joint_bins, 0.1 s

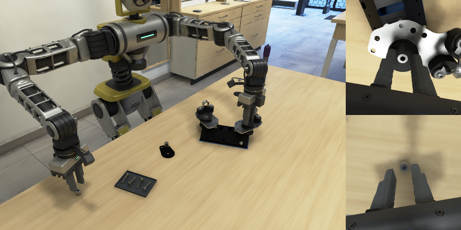R joints 98 95 -115 96 -93 73 -18, 318 -532 46, 0 0 -100, 33 -94 0, 24. L joints 92 3 -107 44 -77 79 -147, 581 54 98, 1 0 -100, 11 99 0, 24. Torso joints 356. Base. Camera 919 -796 638, -55 66 -51, 77 64 0

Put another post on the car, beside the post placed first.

126 127 127 127 128 125 128 55 128 128 128 128 128 128 128 56 128 128 128 128
